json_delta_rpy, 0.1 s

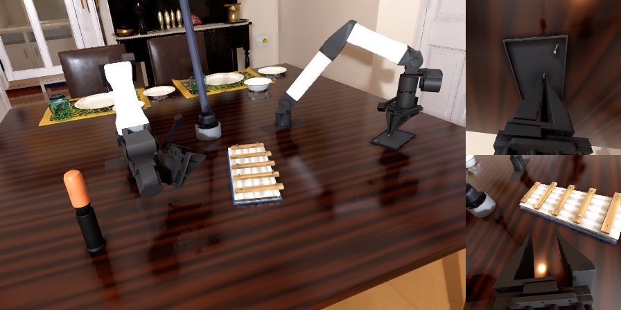R 326 -129 99, -31 81 -50, 94 34 -3, 45. L 365 557 28, 0 -2 -100, -100 -9 0, 6. Camera 1188 -324 542, -84 29 -46, 36 93 -7

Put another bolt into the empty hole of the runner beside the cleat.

{"left": {"position": {"x": 0.7, "y": 1.0, "z": 0.7}, "rotation": {"roll": 0.0, "pitch": 0.0, "yaw": 4.9}, "grip": 0.00}}
